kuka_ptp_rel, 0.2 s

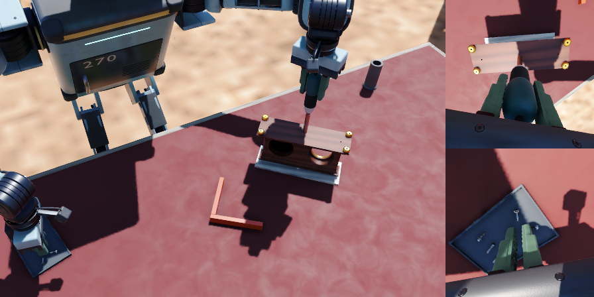R joints 103 58 -79 101 -100 87 -37, 511 -336 796, 0 0 -100, 98 -19 0, 9. L joints 128 52 -71 88 93 -114 -23, 539 352 1034, 1 0 -100, -86 -51 -1, 34. Torso joints 349. Base. Camera 1166 -195 1727, -60 30 -74, 44 90 0

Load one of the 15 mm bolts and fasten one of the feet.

R: GRIP(18.9)
L: GRIP(0.0)
